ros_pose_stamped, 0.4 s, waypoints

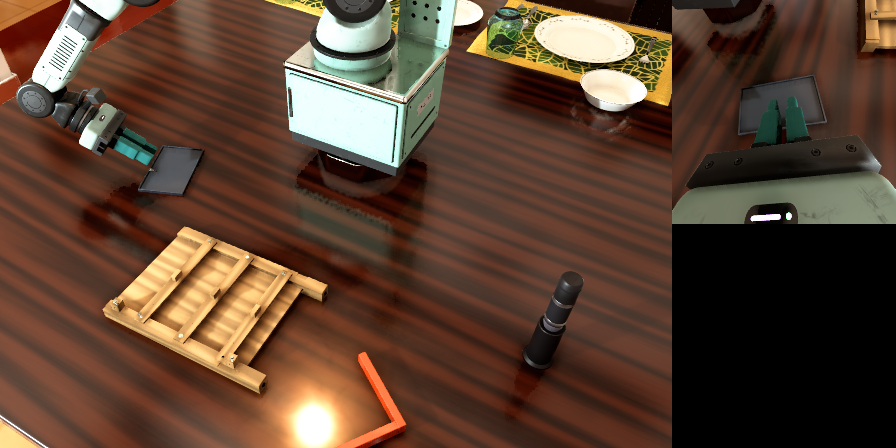R 278 -358 52, -30 77 -56, 93 36 0, 13. Camera 919 451 813, -61 -34 -71, -49 87 0
pose: {position: {x: 0.2777, y: -0.3576, z: 0.0516}, orientation: {x: -0.499, y: -0.729, z: -0.266, w: 0.385}}
gripper: {position: 0.0130}

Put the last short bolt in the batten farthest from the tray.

pose: {position: {x: 0.2765, y: -0.3624, z: 0.0350}, orientation: {x: -0.501, y: -0.727, z: -0.267, w: 0.386}}
